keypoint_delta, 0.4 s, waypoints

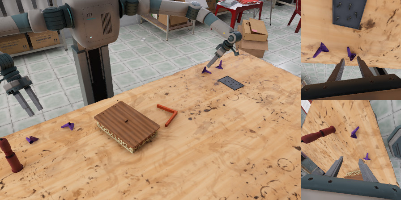R -553 752 880, 45 83 -34, 13 31 94, 63. L 423 844 1492, -38 88 28, -59 -1 -81, 50. Base. Camera 1684, 0 62 79, 100 0 0

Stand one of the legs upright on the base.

R429553484492500499538470475 L499499500502501500502501499 B500500500
